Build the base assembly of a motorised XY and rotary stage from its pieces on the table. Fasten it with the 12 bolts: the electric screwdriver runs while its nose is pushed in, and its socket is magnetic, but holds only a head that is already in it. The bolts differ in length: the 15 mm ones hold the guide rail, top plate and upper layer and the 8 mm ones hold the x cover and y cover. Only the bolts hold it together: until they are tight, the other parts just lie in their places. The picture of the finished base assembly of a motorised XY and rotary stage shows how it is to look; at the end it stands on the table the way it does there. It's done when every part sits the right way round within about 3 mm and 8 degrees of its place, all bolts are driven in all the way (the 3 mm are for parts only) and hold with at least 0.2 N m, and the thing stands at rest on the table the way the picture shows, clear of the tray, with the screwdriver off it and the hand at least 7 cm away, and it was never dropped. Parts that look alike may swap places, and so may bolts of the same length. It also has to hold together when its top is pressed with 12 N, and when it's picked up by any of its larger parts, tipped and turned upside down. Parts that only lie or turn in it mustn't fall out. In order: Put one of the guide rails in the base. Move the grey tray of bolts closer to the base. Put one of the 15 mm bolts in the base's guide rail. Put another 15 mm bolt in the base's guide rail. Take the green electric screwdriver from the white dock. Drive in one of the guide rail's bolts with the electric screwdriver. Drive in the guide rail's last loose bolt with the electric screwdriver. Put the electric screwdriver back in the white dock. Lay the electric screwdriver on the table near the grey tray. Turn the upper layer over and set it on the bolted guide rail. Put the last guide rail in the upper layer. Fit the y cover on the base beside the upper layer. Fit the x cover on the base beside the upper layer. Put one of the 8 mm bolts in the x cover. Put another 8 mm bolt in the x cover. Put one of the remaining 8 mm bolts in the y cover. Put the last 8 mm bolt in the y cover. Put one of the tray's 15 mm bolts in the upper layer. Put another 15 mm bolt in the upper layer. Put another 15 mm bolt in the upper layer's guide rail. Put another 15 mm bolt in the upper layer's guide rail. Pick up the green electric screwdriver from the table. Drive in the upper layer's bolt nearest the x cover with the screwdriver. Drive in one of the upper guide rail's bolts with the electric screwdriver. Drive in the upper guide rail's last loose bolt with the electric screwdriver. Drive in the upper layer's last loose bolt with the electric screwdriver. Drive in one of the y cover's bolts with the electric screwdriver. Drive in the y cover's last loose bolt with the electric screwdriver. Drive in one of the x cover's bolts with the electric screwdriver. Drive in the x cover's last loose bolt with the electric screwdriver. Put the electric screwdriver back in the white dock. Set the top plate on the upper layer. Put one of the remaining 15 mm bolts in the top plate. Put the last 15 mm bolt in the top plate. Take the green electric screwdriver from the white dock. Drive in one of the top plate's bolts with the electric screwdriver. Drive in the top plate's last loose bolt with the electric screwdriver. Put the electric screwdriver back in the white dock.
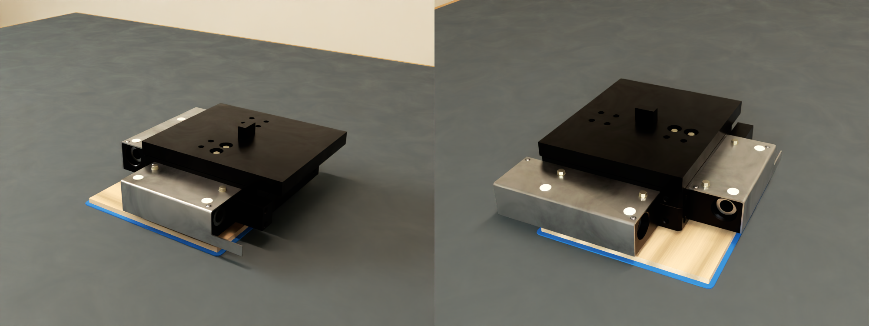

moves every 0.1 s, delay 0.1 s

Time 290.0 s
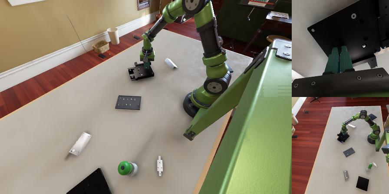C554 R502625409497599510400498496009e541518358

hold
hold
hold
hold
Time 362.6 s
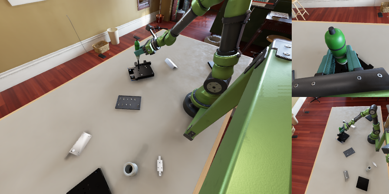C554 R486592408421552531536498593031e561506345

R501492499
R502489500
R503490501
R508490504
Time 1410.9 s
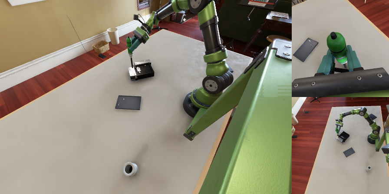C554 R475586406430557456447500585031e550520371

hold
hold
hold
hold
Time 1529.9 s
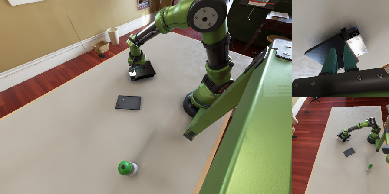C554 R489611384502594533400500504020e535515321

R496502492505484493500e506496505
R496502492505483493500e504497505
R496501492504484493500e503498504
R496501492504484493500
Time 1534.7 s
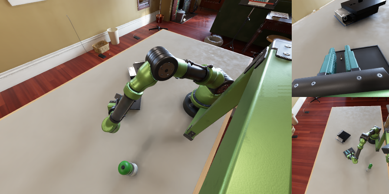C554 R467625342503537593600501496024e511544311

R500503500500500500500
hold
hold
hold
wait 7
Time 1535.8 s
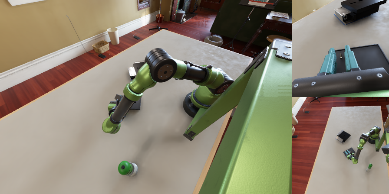C554 R467626342503537593600501496024e511545310

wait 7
R500500500500500500487
hold
R500501501
R499502501
R499503501
R499503501500501500500
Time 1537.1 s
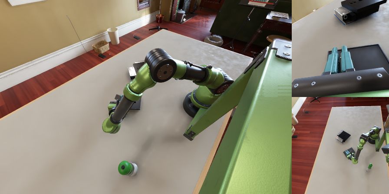C554 R467626342503537593600501496011e511546310

R499503501
R500503501
R500503501
R500504500
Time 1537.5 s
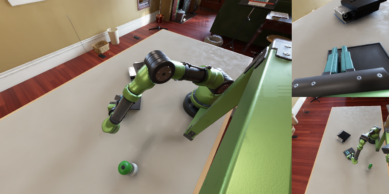C554 R467628342504537593600501495011e510547310

R500504500
R500503500
R500502500
R500502500
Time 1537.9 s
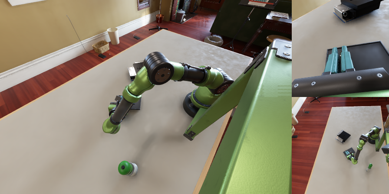C554 R467629343504537593600501495011e510548310

hold
hold
hold
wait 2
Re507499478
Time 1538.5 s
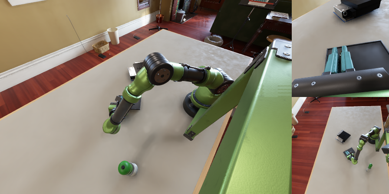C554 R467630342504537593600501495011e509548310

hold
hold
hold
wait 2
R500500499499500500500
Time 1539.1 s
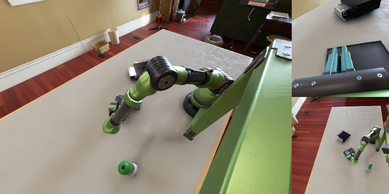C554 R467630342504537593600501495011e511548305

hold
hold
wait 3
Re502501494
hold
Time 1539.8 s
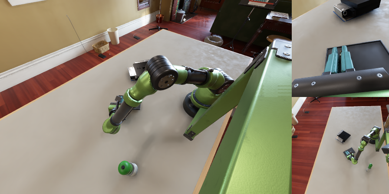C554 R467630342504538592600501495011e511548305

hold
hold
hold
hold
hold
R500500501
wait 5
Re501501495
hold
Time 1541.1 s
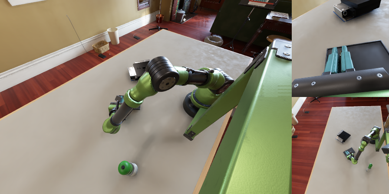C554 R467630343504538592600501495011e512548304

hold
hold
R500501500500500500489
hold
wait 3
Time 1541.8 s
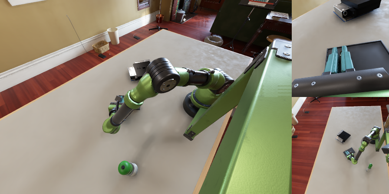C554 R466630343504538592600501495011e512548302

hold
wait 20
R500499500
R500496501499500500500e500495506
R501490503498500500500e501488514
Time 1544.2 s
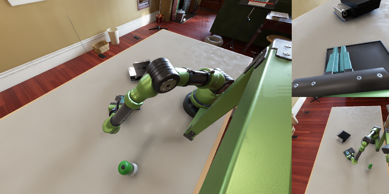C554 R467630343504538592600500495006e512548302

R503485507496500499500e503480521
R504481513492500499500e508471529
R506479519488500500500
R509481523485500500500
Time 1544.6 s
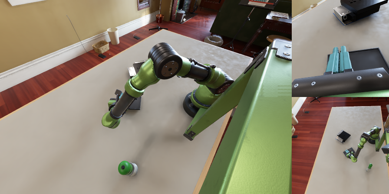C554 R468622347504547588600499496006e516535315

R510484525483499499500
R510487526483499499500
R510489526483499499500
R510491526483499499500
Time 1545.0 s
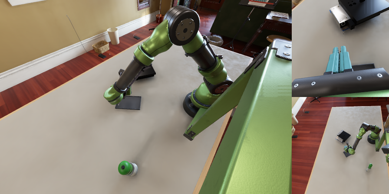C554 R472616357504565576600498497006e524524326

R511492526483499500500
R511493526482499500500
R510493526482499500500
R509493525483499500500
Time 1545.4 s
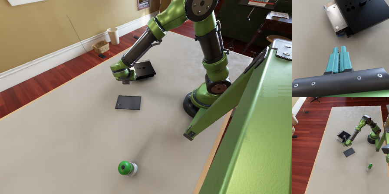C554 R477612368503582556600497500006e535516339

R510493525483499500500
R510494525483499500500
R510495525483498500500
R510496526483498500500
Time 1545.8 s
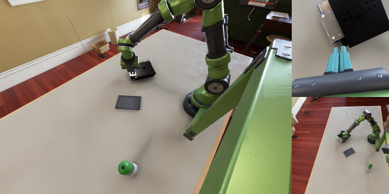C554 R481609379502594533600497502006e544513348

R510497525482498500500
R510498524482498500500
R510500524483498500500
R509505523484498500500
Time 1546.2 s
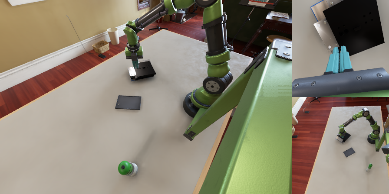C554 R486608391502600507600498506006e548515360

R509509522485499501500
R507512518488499501500
R504513512492499500500
R502511506496500500500
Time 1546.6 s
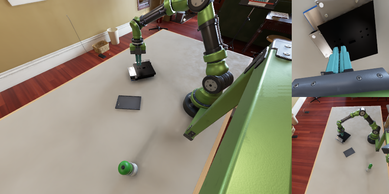C554 R489611400501599485600500508006e549522372

R502509503
R501506501500500500500
R500503500
hold
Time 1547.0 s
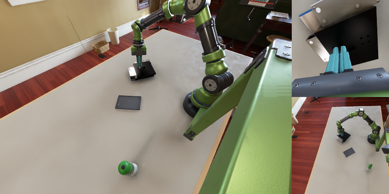C554 R490615402501598481600501508006e548525375

hold
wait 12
R500501500
R501501500
R501501500
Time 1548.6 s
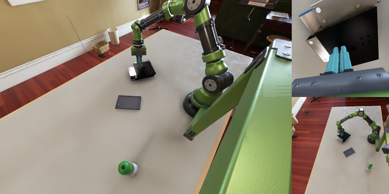C554 R490616402501598481600501508006e548525375

R501501500
R501502500
hold
hold
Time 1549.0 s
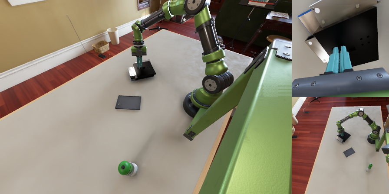C554 R490616402501598481600501508006e548525375

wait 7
R500501500
R500503500
R500504500
R500503500
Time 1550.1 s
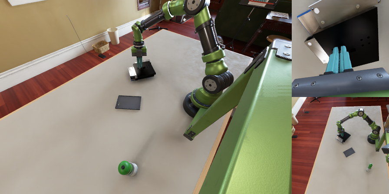C554 R490617402501598481600501508006e548525375

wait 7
R500500500500500500514
R500500500500500500504
hold
hold
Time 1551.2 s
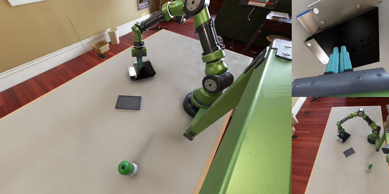C554 R490618402501598481600501508006e548526376

hold
hold
hold
hold
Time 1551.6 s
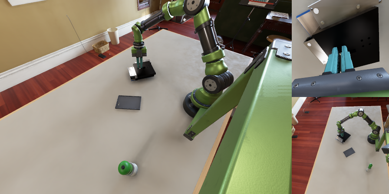C554 R490618402501598481600501508010e548526376

hold
hold
hold
hold
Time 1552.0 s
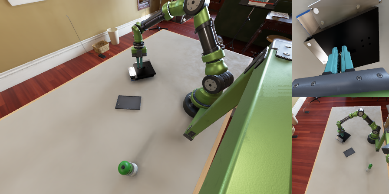C554 R490618402501598481600501508010e548526376

hold
hold
hold
hold
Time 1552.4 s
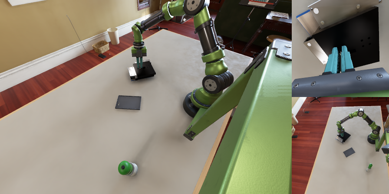C554 R490618402501598481600501508010e548526376

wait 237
R500498500
R500496500
R500493500
R500490500
R500488499
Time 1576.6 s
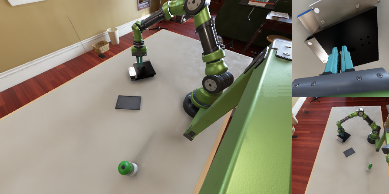C554 R490616402501598481600501508010e548525375

R499487497502500500500
R496489491505500500500
R494494484509501499500
R491498478513501499500
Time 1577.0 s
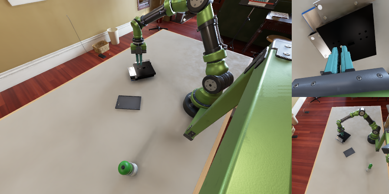C554 R490611400501599484600500508010e549522372

R488501473516501499514
R487503470517502499500
R486504469518502499500
R486505469518502499500
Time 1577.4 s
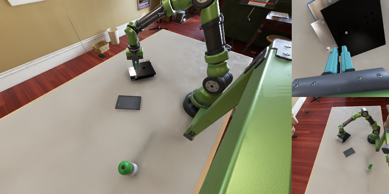C554 R485611389502600507600497506010e546516359

R486506470518502500500
R486506470518502500500
R486506468518502500500
R487506468519502500500
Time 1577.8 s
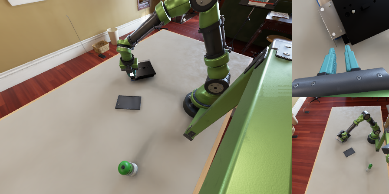C554 R478613375503594534600496502024e540515347

R487505469519502500500
R486505469518502500500e475516474
R487506468518502500500
R487507467518501500500
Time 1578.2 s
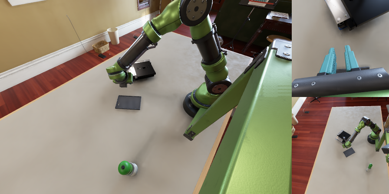C554 R472616361505581559600496498024e529520335

R487507467518501501500
R487506468518501501500
R486506468518501500500e479535463
R487508469517501500500e480539469
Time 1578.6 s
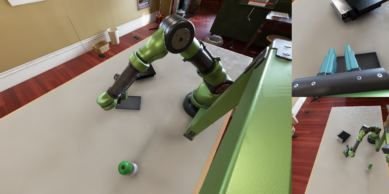C554 R467618346505562578600498495024e518531319

R488510471516501500500e482540475
R490511478512500501500e486536482
R494512484508500501500e490528489
R497510491505500500500
